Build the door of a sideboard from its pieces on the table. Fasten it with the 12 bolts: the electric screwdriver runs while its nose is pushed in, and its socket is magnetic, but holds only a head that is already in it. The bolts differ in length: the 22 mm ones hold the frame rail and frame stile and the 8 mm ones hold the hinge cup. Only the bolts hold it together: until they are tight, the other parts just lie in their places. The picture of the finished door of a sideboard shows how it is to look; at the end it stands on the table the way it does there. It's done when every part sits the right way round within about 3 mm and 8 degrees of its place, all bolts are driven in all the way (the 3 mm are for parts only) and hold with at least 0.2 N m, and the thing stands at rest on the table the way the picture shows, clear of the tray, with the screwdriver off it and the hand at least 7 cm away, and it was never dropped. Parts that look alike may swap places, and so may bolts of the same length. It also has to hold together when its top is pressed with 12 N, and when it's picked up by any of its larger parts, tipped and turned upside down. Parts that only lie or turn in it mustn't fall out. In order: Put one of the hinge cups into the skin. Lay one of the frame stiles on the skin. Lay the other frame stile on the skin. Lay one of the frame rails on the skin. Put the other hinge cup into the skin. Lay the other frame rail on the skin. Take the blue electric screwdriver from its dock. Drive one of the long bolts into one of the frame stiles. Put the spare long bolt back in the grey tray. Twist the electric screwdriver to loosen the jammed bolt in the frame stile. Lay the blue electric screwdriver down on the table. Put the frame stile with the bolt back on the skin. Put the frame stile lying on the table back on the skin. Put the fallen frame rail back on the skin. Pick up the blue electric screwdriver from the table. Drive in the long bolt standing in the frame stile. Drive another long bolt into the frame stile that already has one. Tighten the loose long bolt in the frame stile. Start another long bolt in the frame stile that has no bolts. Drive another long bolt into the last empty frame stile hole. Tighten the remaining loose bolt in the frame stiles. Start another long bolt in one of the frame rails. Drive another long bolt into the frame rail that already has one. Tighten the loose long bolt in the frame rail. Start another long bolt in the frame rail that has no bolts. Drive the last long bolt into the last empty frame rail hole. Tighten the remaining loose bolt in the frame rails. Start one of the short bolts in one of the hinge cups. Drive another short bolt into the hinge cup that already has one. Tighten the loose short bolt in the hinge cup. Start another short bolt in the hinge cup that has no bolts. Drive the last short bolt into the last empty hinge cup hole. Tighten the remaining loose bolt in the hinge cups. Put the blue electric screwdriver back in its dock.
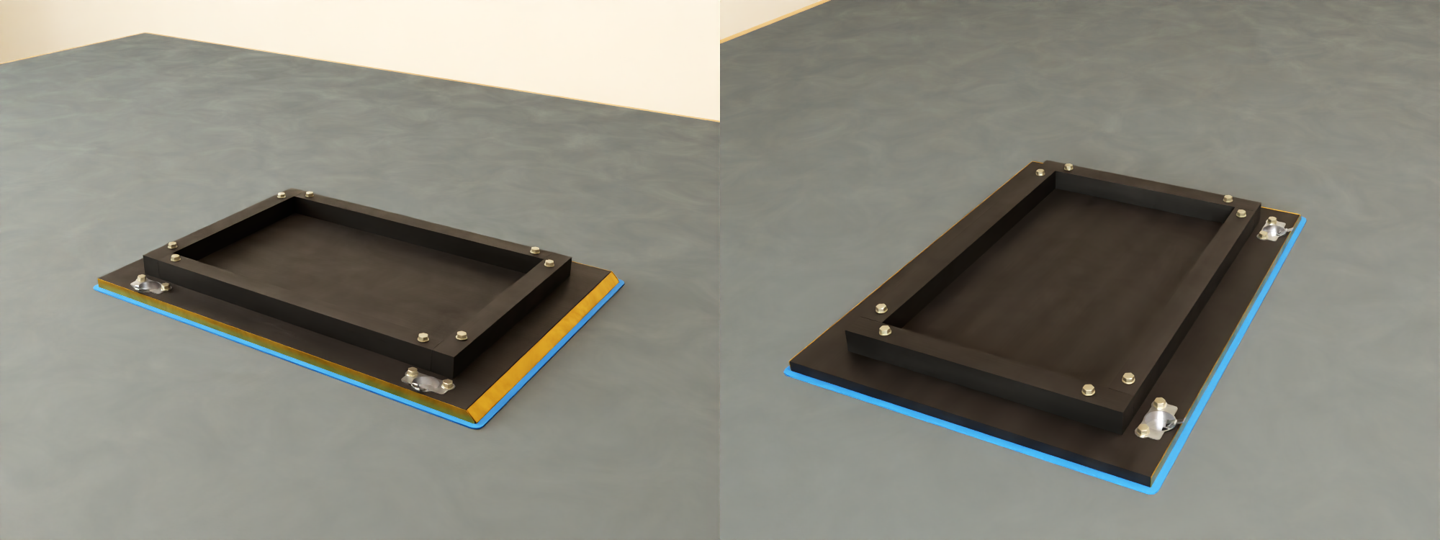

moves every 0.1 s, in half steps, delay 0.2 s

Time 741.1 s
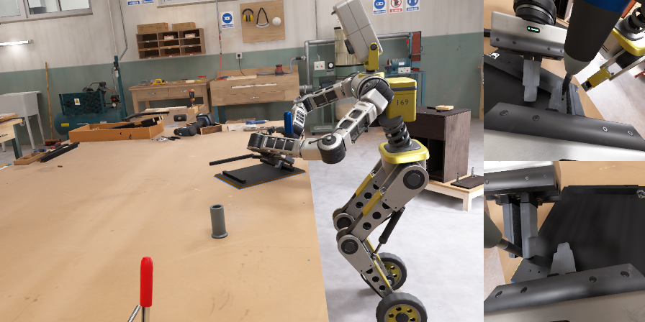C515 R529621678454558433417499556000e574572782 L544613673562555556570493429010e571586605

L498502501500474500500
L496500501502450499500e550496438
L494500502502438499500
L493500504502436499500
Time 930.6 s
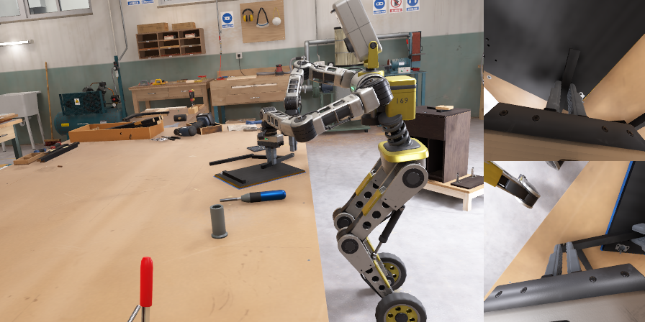C515 R553616728499600500433500426010e575530789 L526622702500600500426500567015e553572636

R480500525
R480502525
R483504520
R488508513
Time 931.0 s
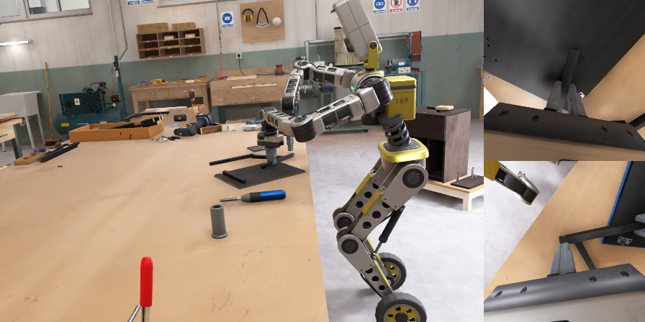C515 R550616731500600500433500426000e576530792 L526622702500600500426500567015e553572636

R492514507
R497518503
R500518500
R500516500
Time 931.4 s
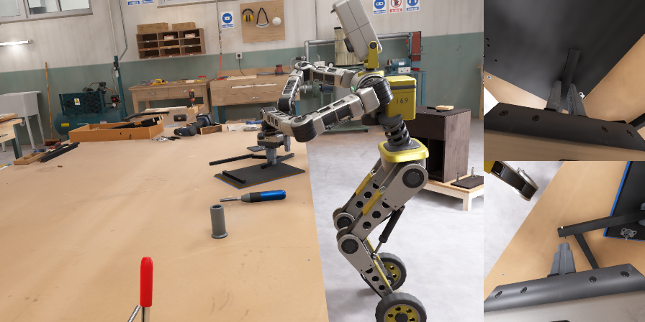C515 R547618735500600500433500426000e577532793 L526622702500600500426500567015e553572636

R500512500
R500510500e498498494
hold
hold
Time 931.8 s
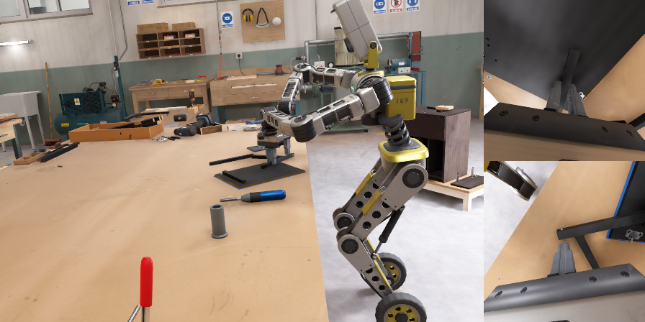C515 R546621735500600500433500426000e576534793 L526622702500600500426500567015e553572636

hold
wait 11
R502500499
hold
R503500497
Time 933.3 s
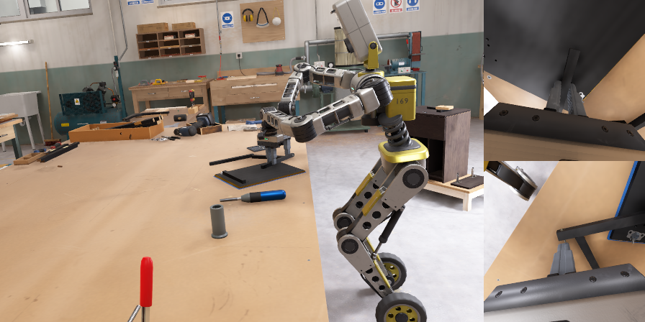C515 R547622735499600500433500426000e576533792 L526622702500600500426500567015e553573636

R503500497
R503500497
R503500497
hold
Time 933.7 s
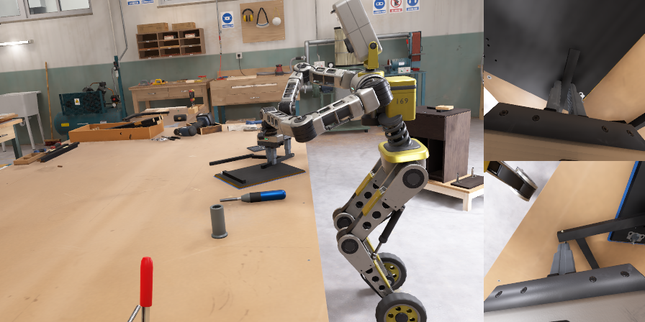C515 R547622735500600500433500426000e576533792 L526622702500600500426500567015e553573636

R503500497
hold
R503502497
R503502497
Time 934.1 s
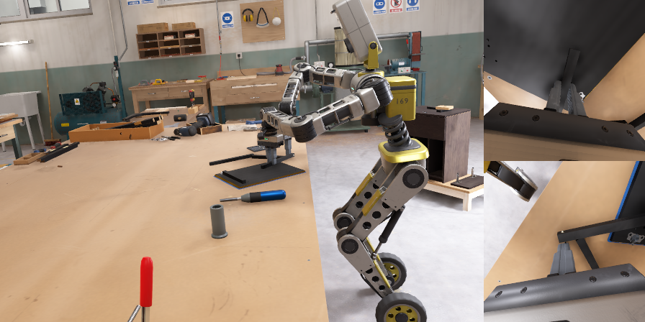C515 R548622735499600500433500426000e576533792 L526622702500600500426500567015e553572636

R505502496
hold
R503500497
hold
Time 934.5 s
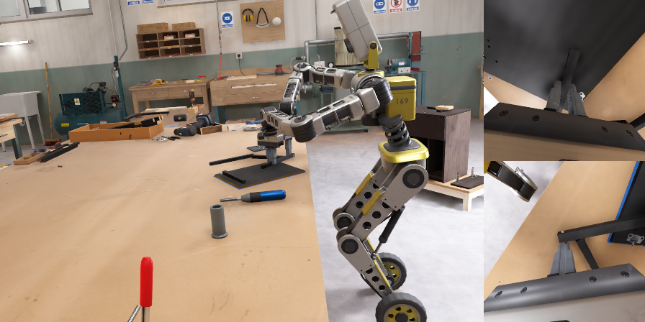C515 R548622734499600500433499426000e576533792 L526622702500600500427500568015e553572636

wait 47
R499500498
R497500500
R494498502499500498500
R492492507
R492478507
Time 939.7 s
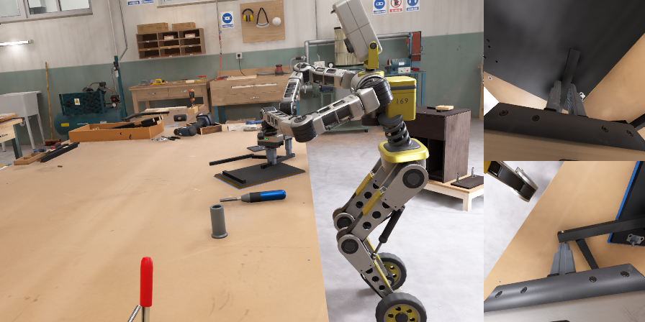C515 R548622734499600500433500426000e576533792 L526622702500600500426501568015e553572636

R494464505
R497454503
R500454503
R500464500
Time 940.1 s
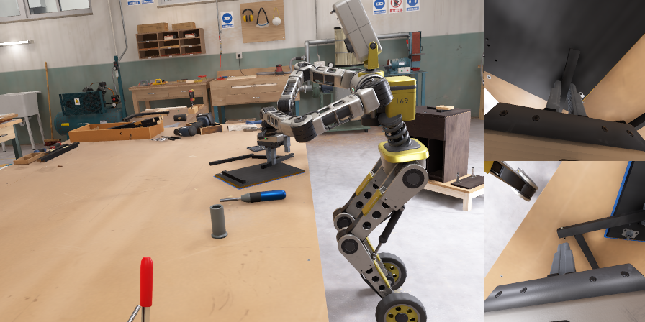C515 R546618735500600500433500426000e577531793 L526622702500600500426500567015e553573636

R500478500
R500490500
hold
hold
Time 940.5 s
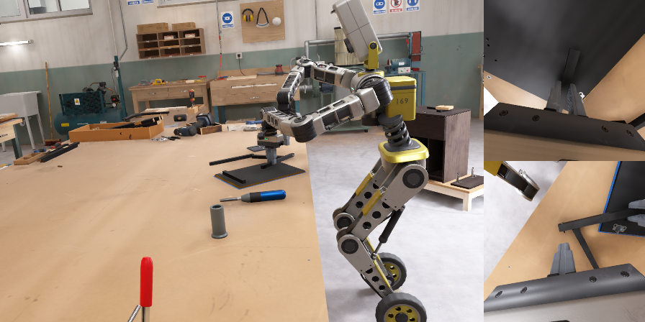C515 R546610735500600500433500426000e579528794 L526622702500600500426500567015e553573636

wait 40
R497498503
R492494507
R485486513
R477476520 L500498500
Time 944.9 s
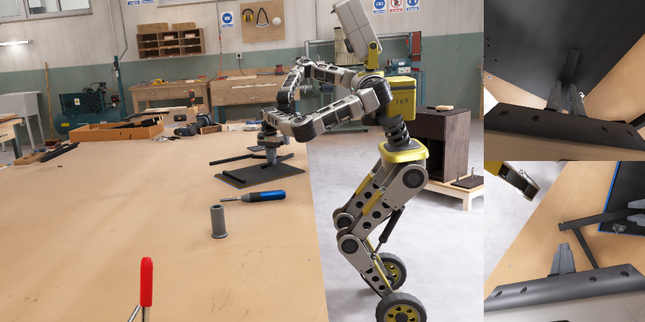C515 R546609735500600500433500426000e579528794 L526622702500600500426500567015e553573636

R476474524 L500490500
R477478522 L500478497
R483484517 L500466494
R491490508 L503456492
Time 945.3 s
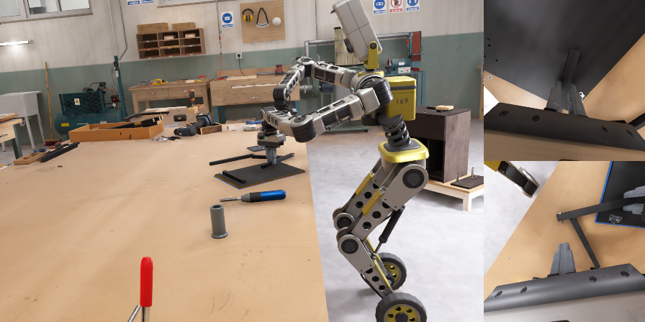C515 R543606739500600500433500426000e581527796 L526622702500600500426500567015e553572636

R497496503 L501454483
L498460467
R498500501 L494470447
R497498503 L488478428
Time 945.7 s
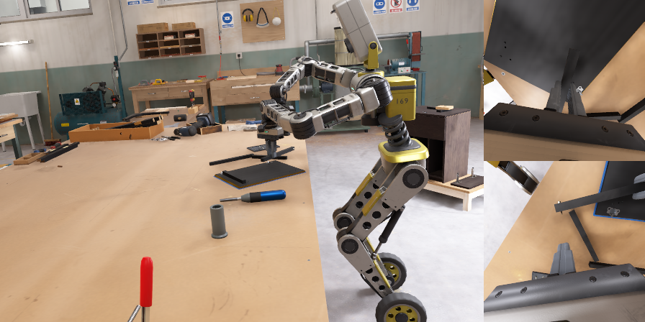C515 R540603741500600500433500426000e581526797 L526614701500600500426500567015e552569634

L483486417
R496500498 L482488412
R492502491500504500540 L482490412
R486502478500508500540e482494476 L482488412
